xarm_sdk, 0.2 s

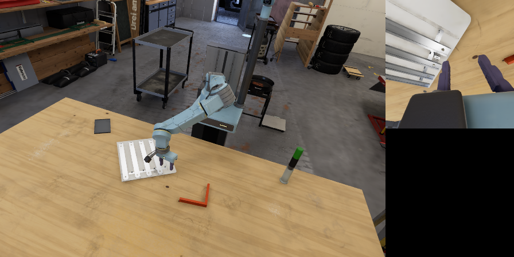R 621 -76 838, 1 6 -100, 17 98 6, 50. Base. Camera 1406 258 1691, -79 -20 -58, -33 93 12
arm.set_servo_cartesian([621.5, -76.3, 838.1, 176.6, -0.1, 169.9])
arm.set_gripper_position(586)
base.move(0.0, 0.0, 0.0)

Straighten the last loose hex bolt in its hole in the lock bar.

arm.set_servo_cartesian([620.0, -76.1, 816.1, 176.5, 0.1, 170.1])
